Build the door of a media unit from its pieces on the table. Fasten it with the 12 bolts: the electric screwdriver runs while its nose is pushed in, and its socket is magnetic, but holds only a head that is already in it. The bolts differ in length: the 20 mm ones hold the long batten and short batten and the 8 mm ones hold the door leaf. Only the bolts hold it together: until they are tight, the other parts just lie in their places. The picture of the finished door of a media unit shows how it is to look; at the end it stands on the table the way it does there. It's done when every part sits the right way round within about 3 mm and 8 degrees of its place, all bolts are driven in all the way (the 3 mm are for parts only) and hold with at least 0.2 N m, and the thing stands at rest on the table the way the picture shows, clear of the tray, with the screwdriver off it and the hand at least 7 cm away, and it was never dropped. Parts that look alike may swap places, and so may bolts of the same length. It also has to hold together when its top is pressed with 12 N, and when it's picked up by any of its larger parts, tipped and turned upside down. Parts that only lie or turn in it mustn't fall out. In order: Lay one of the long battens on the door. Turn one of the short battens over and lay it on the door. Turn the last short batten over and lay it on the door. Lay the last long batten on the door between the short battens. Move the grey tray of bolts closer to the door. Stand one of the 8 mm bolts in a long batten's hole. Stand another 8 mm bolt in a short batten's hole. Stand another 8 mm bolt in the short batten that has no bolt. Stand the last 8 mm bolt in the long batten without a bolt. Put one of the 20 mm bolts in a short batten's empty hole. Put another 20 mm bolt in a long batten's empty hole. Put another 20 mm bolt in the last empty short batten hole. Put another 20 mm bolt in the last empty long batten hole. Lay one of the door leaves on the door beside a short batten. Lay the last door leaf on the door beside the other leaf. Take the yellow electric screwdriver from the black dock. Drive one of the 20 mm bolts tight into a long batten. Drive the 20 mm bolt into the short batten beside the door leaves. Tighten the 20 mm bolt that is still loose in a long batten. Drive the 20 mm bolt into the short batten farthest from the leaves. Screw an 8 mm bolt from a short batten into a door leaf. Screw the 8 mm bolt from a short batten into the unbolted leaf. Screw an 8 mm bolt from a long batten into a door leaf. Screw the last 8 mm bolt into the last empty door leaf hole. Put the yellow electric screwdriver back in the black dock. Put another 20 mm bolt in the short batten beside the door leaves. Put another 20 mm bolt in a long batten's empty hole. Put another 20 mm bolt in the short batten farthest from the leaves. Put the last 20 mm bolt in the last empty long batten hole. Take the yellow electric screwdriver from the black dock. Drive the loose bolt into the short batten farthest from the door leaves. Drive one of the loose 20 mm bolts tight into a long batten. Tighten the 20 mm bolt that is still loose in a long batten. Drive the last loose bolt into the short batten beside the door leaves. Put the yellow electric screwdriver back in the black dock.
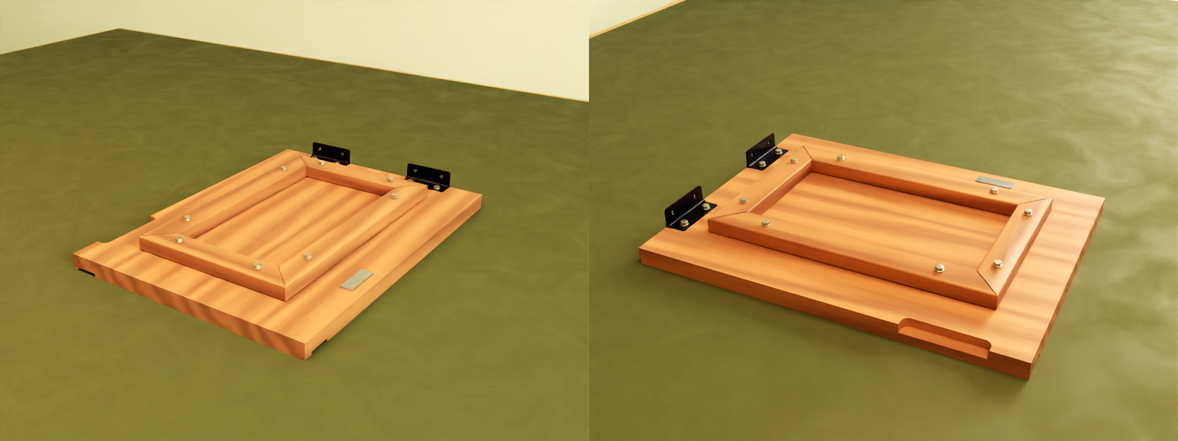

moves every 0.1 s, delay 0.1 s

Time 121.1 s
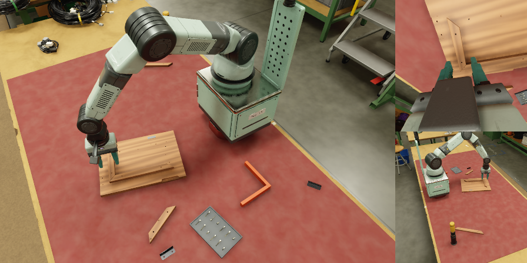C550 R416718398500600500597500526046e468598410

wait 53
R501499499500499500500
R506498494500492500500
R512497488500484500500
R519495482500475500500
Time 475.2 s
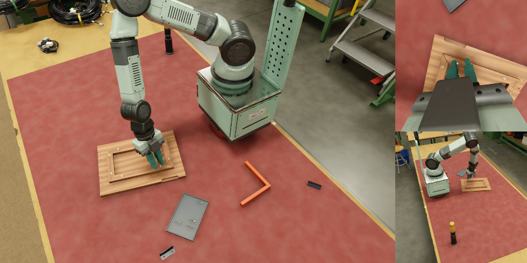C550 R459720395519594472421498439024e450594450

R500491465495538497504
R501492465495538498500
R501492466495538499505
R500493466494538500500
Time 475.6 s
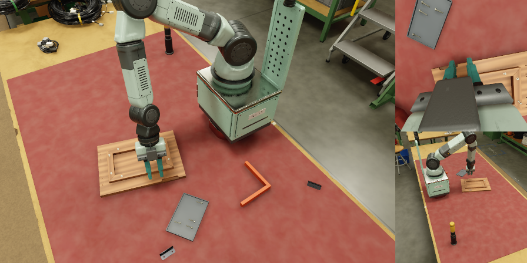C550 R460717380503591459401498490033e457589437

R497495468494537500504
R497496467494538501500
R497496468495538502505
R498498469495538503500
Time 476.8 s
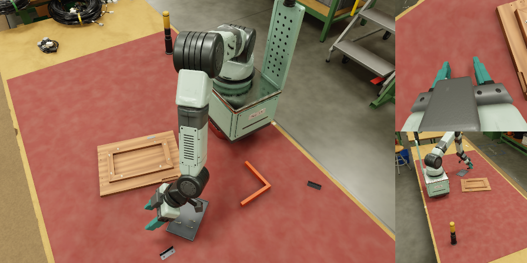C550 R458717343438578495492500600060e498599389

R503509476501536504500
R504514481501528503500
R503520487501520503500
R501523493500511502500
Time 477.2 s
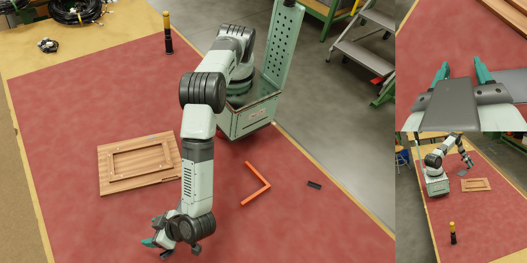C550 R460722335439575525537499593060e500620380

R499521497500504501505
R498513499
hold
R500500500499499500497
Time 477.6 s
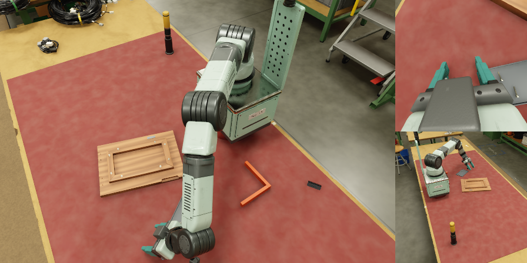C550 R460729333440574530544499590065e501633378

R500500500
hold
hold
hold
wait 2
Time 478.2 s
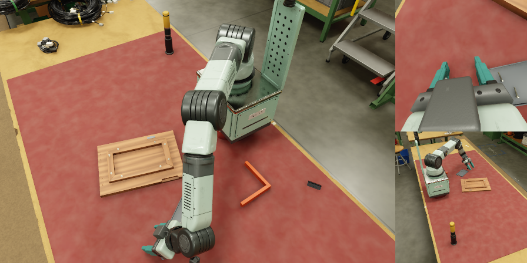C550 R460729333440574529543500590062e501632378

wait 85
R500499500
R501492499500501499500
R503484498499503498503
R506484495496508493500
R511491493493513488500
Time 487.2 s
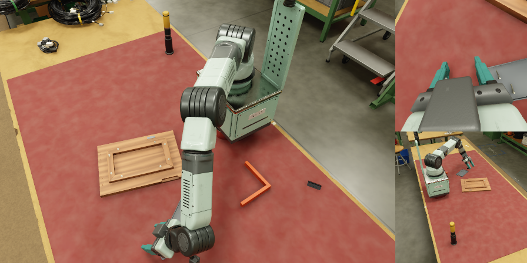C550 R461725333442576530546500589062e500630378

R515499490489518484495
R518504488486521482493
R519506486483522481500
R518505485482522482500
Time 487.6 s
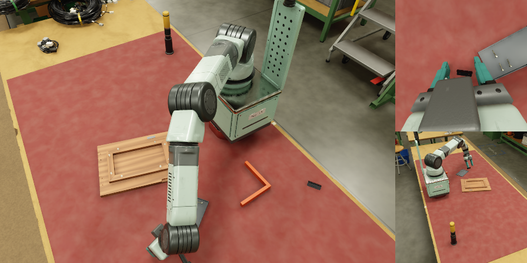C550 R468725328474593525570501571058e491628382

R515506487485518486500
R511508491489513491500
R507512495493507495500
R502514498
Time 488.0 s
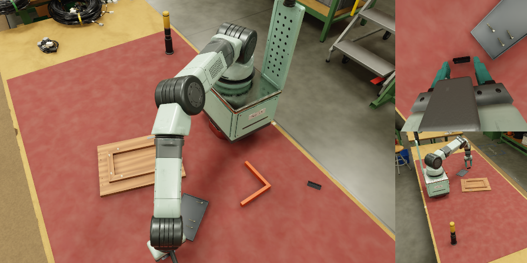C550 R473728324492599512583500556058e485627385

R500515499
R499513499
R500508500
hold
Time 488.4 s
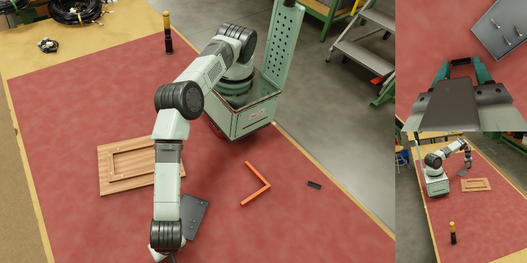C550 R473733323492599512583500555058e485631385

R500500500
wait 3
R500501501
R500502501
R500502501
R500503500
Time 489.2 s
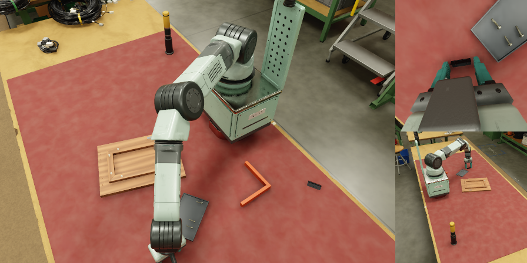C550 R473734324492599512583500556058e485631385

hold
R500503500500500500460
R500502500500500500460
R500502500500500500460
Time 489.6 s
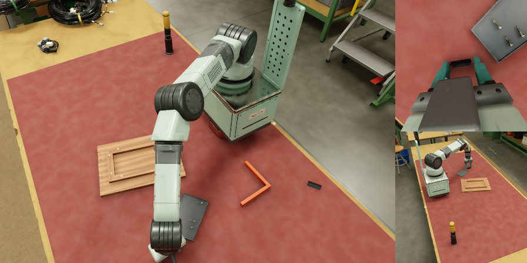C550 R473734324492599512583500556059e485632385

R500502500500501500460
R501502500500500500490
R501502500500500500490
R501502500500500500490
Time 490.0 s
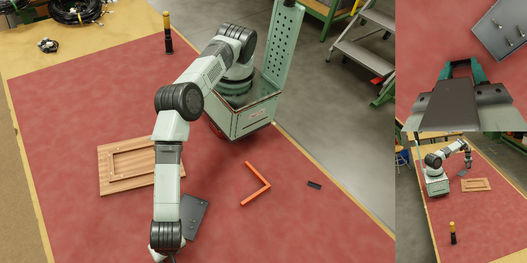C550 R473734324492599512583500555046e485632385

hold
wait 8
Re488509506
hold
R500502501
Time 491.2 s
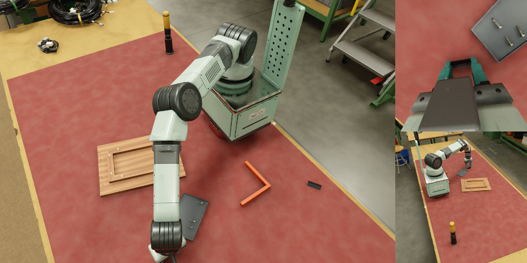C550 R473734324492599512583500555046e482634386

hold
hold
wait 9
R500496501
R499484501
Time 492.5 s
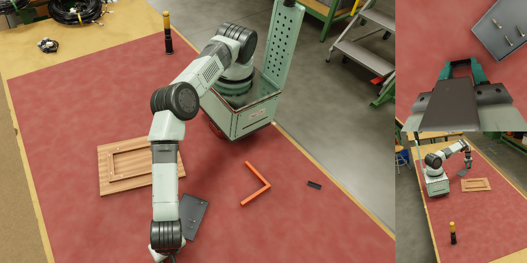C550 R473734324492599512583500555046e481634387

R497474500498500499500
R495471500496500497500
R489477503491500494500
R482482505483500489500
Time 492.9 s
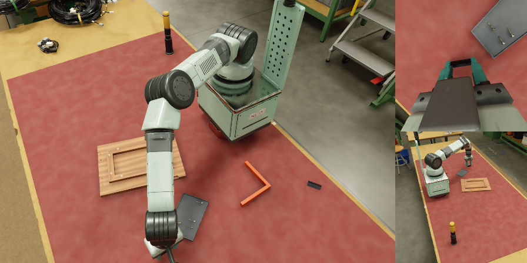C550 R471723324496600505583500555046e476624392

R474487510477500485500
R470491512474500482500
R469494513473500482500
R466496514472500482500
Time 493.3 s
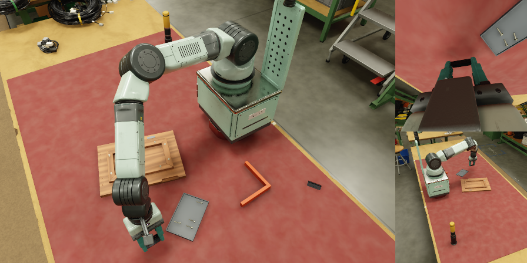C550 R459719329519594471583500556046e453623415

R467498513472500482500
R467501514472500481500
R471506513474501483500
R476513511479501486500
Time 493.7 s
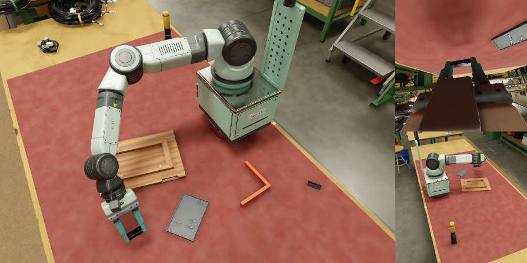C550 R446720334540569440583500555046e440648443

R484519507486500491500
R492524504
R498524501
R501519500
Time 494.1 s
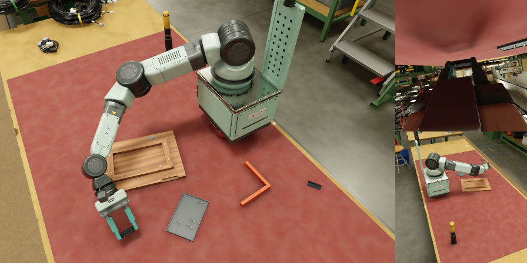C550 R442728336545558432583500555046e442665447

R501512500
hold
hold
hold
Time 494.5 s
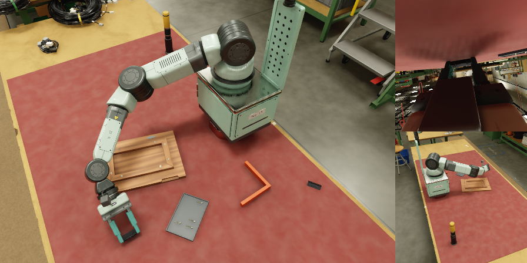C550 R442731336545558432583500555046e443667447

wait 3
R500501500
R500502500
R500502500
hold
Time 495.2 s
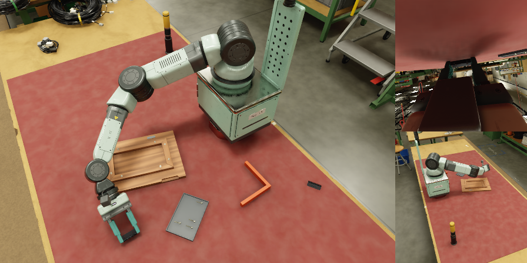C550 R442732336545558432583500555046e443668447

R500502500
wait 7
R500502500500500500514
R500502500500500500512
hold
hold
hold
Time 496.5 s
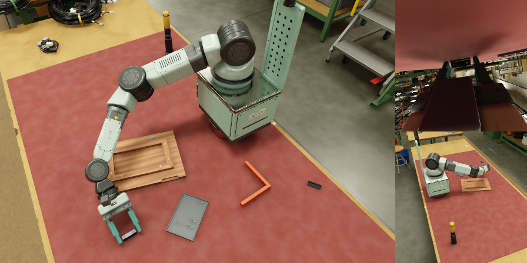C550 R442732336545557432583500556057e443668447

hold
R499496499
R500486499
R501478500501497501500
R501479501502492502500
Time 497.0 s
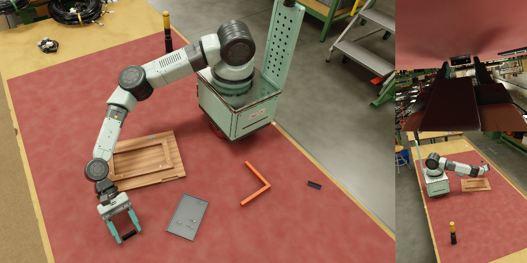C550 R442728336545558432583500556058e442664447

R503486502504483503500
R504493504506473505500
R504498505507468507500
R503500505506468508500
